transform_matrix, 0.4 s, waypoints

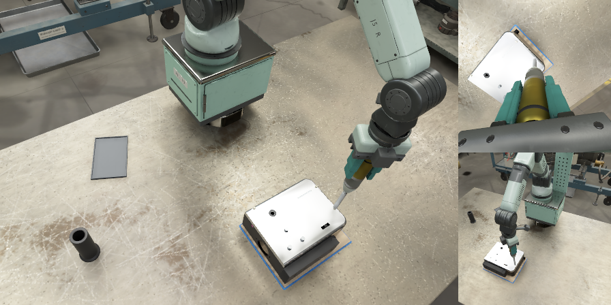R 515 8 248, 0 0 -100, 59 81 0, 34. Camera 662 -489 829, -46 40 -80, 57 82 8
matrix: -0.809 0.588 -0.003 0.515 0.588 0.809 0.004 0.008 0.005 0.002 -1.000 0.248; gripper: 0.034

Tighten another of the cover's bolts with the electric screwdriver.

matrix: -0.809 0.588 -0.003 0.514 0.588 0.809 0.004 0.008 0.005 0.002 -1.000 0.253; gripper: 0.023
